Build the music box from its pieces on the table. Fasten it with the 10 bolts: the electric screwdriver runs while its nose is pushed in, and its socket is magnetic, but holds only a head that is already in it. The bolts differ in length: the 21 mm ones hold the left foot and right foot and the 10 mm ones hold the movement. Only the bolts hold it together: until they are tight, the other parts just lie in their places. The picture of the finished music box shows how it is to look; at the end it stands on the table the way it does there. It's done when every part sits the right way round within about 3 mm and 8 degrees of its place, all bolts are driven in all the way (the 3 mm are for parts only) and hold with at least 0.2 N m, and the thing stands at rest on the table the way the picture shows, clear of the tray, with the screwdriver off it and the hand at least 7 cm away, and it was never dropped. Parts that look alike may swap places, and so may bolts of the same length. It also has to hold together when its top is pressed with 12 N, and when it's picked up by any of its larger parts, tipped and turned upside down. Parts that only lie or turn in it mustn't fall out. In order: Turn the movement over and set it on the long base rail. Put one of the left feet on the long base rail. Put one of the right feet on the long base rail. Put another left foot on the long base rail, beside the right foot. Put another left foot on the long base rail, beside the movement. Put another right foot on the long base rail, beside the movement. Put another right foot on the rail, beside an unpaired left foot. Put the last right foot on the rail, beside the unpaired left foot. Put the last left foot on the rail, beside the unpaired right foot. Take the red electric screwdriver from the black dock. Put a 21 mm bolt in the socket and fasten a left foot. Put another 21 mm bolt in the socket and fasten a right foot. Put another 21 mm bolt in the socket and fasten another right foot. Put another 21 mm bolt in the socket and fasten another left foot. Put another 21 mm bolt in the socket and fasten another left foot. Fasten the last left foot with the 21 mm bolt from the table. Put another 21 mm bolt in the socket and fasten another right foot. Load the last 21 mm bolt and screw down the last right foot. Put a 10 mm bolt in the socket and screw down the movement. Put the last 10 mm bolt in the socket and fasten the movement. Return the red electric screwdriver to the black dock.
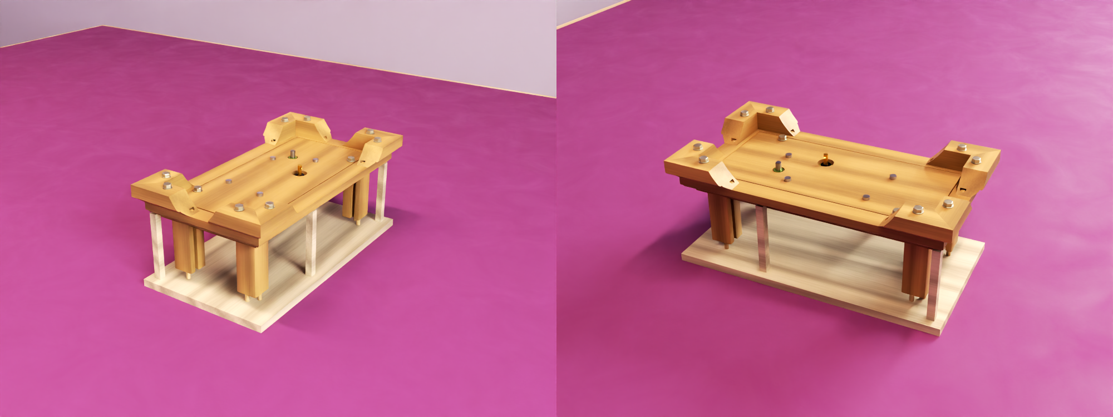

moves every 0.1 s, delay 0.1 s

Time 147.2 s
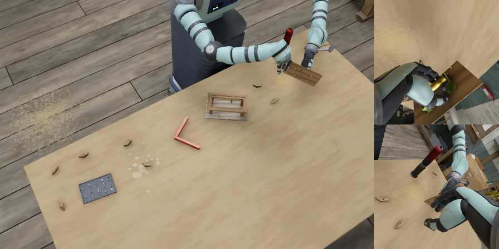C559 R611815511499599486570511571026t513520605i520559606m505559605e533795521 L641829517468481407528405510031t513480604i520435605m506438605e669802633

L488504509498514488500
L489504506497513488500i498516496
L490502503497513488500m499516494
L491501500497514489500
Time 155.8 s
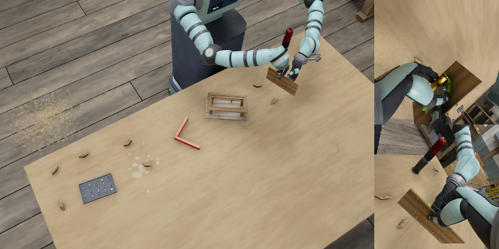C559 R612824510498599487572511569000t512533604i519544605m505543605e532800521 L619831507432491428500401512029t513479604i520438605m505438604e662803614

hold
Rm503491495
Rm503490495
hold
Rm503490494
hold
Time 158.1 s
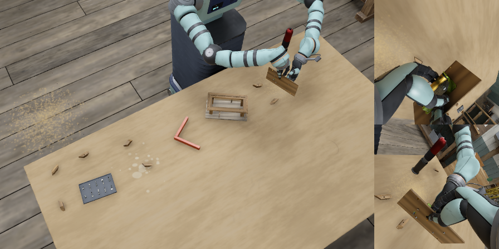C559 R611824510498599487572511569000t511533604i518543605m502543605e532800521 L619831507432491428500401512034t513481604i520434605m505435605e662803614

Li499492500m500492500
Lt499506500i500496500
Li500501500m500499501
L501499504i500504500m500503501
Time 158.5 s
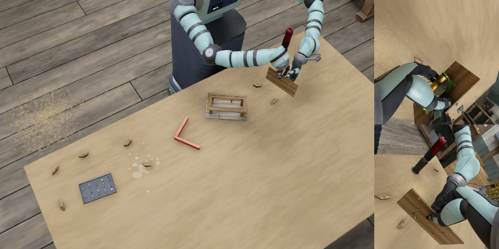C559 R612824510498599487572511569000t511533604i518543605m502543605e532800521 L619831507432491428500401512049t513489604i520427605m505428605e662803614

L505500509m500504500
L509500513m500503500
L511500515
Rt502522490 L512500514
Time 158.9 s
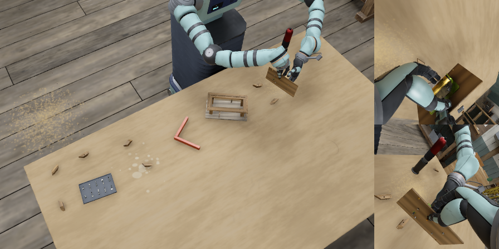C559 R611824510498599487572511569000t511533604i518543605m502543605e532800521 L621832510432491427500401512046t512490604i520431605m505431605e664803618

Rm502489494 L511500512
R493499500499499501500 L506499509
R483500498497497502500 L502499504
R472500495495494503500
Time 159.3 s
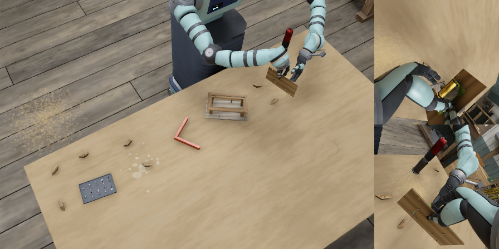C559 R611824510497599486571512569000t511533604i518543605m501543605e531800521 L626832515432491428500401512046t512490604i520431605m505431605e666803623

R461499493492491504500
R454498493490489506500e471503489 L498498501
R451497493490488507500
R452495493490488507500
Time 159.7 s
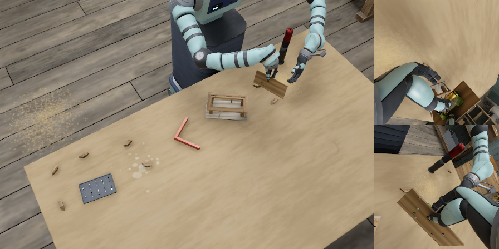C559 R595825507494596474561524575000t511533604i518543605m501543605e520802516 L626832515432491428500401512046t512490604i520431605m505431605e666803623

R454495493489488508500m503489493
R456497493489487508500t501522489
R458497493489487508500
R460498493489487508500t501522490
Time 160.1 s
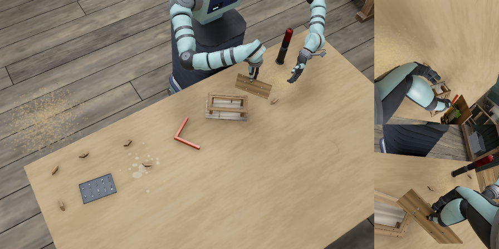C559 R575823503491590457543543579000t511533604i518543605m504543605e505799512 L626832515432491428500401512046t512490604i520431605m505431605e666804623

R462501494489488508500e475499499
R465506494489488508500m500488493
R469511495489487508500
R476517497490488507500t502522490
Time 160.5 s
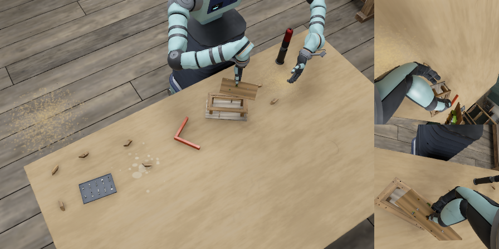C559 R559824500491580440523560577000t511533604i518543605m504544605e492798512 L626832515432491428500401512046t512490604i520431605m505431605e666804623

R485521498491491506500
R492521500494494504500
R496518501
R498511501
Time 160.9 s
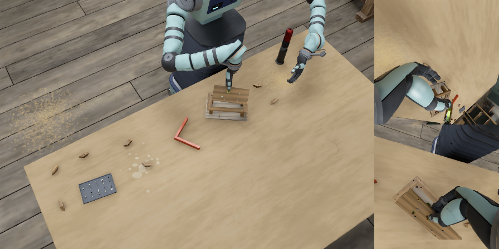C559 R552833498494571430506570571000t511533604i518543605m504544605e486804514 L626832515432491428500401512046t512490604i520431605m505431605e666804623

R499503501
hold
hold
hold
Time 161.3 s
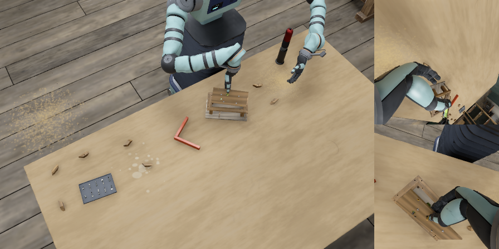C559 R551837498494571430506571571000t511533604i518543605m504544606e486807515 L626832515432491428500401512046t512490604i520431605m505431605e666803623

hold
hold
Rt503522490
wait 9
Rm500487492
hold
hold
hold
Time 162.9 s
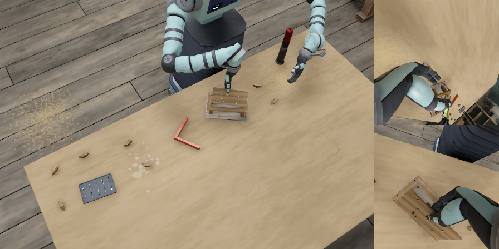C559 R551837498494571430506571571000t511533604i518543605m505544605e486807515 L626832515432491428500401512046t512490604i520431605m505431605e666804623

Rt503522490
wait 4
Rt504522490
hold
hold
hold
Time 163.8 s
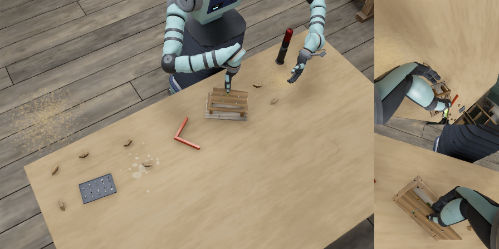C559 R551837498494571430506571571000t511533604i518543605m505544605e486807515 L626832515432491428500401512046t512490604i520431605m505431605e666804623

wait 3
Ri499490496
hold
hold
Ri497491496
hold
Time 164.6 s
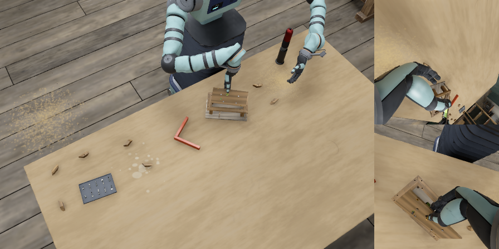C559 R551837498494571430506571571000t512533604i521542605m505544605e486807515 L626832515432491428500401512046t512490604i520431605m505431605e666804623

R499499502499500499500
R497500503499500496500
R495502503499501493500e491519508
R494504503499501492500
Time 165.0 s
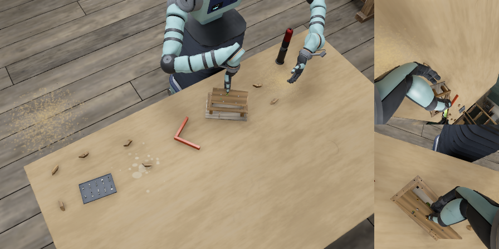C559 R551837498496570429508571570000t512533604i520543605m505544605e484809515 L626832515432491428500401512046t512490604i520431605m505431605e666804623

R494506503499501494500
R497508502
R500508501
R500504501
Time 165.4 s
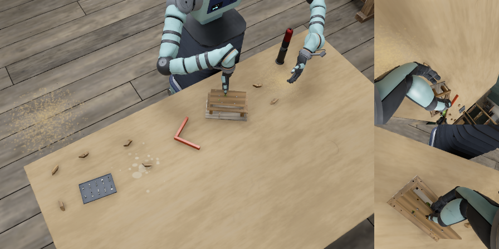C559 R549841499501570429514571569000t512533604i520543605m505544605e480816519 L626832515432491428500401512046t512490604i520431605m505431605e666803623

hold
Rt504522490
hold
hold
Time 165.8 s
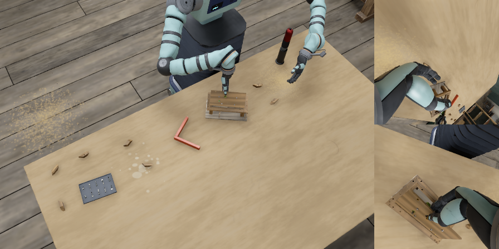C559 R549842499500570429514571569000t512533604i520543605m505544605e480817519 L626832515432491428500401512046t512490604i520431605m505431605e666803623

hold
R500498501
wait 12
R499500500499499499500
R499503500499499498500
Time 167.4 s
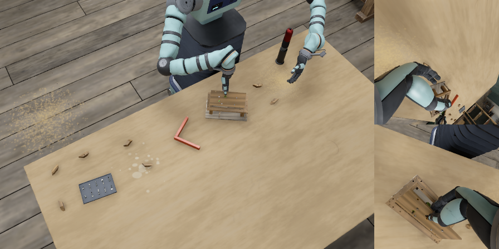C559 R549842499500570429514571569000t512533604i520543605m505544605e480817519 L626832515432491428500401512046t512490604i520431605m505431605e666803623

R500504501
R500503501
R501501502i497490496
R502499501499500499500
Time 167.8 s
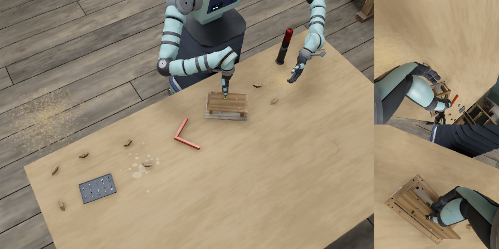C559 R549844499502569428515571569000t512533604i520543605m505544605e480820521 L626832515432491428500401512046t512490604i520431605m505431605e666803623

R502499501498500499500
R502500501498500500500i498490495
R501500500497500500500
R500500500497500500500
